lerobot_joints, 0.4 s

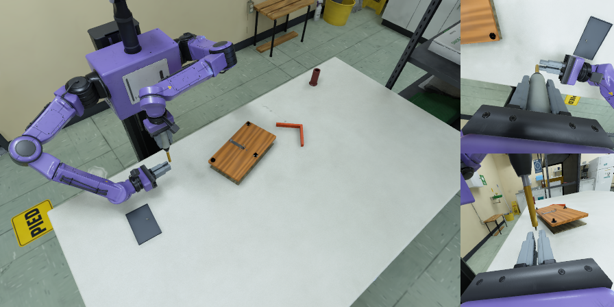R joints 85 68 56 109 30 -60 60, 400 -118 104, 0 100 -4, 100 0 0, 10. L joints 111 3 88 88 -34 -109 -61, 402 -99 254, 1 0 -100, -2 -100 0, 32. Torso joints 690. Base. Camera 1097 -345 1088, -47 38 -79, 63 78 0
{"right_j1.pos": 84.5, "right_j2.pos": 67.7, "right_j3.pos": 55.6, "right_j4.pos": 109.4, "right_j5.pos": 29.8, "right_j6.pos": -59.6, "right_j7.pos": 59.7, "right_grip.pos": 10, "left_j1.pos": 111.4, "left_j2.pos": 2.9, "left_j3.pos": 88.2, "left_j4.pos": 88.2, "left_j5.pos": -34.1, "left_j6.pos": -109.5, "left_j7.pos": -61.1, "left_grip.pos": 34, "t1.pos": 690.4, "forward.pos": 0.0, "left.pos": 0.0, "turn_left.pos": 0.0}

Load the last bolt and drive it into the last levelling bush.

{"right_j1.pos": 98.7, "right_j2.pos": 72.7, "right_j3.pos": 47.9, "right_j4.pos": 111.8, "right_j5.pos": 9.3, "right_j6.pos": -53.2, "right_j7.pos": 76.1, "right_grip.pos": 10, "left_j1.pos": 109.0, "left_j2.pos": 14.1, "left_j3.pos": 87.9, "left_j4.pos": 95.3, "left_j5.pos": -36.3, "left_j6.pos": -110.7, "left_j7.pos": -64.5, "left_grip.pos": 0, "t1.pos": 691.9, "forward.pos": 0.2, "left.pos": 0.0, "turn_left.pos": 0.0}
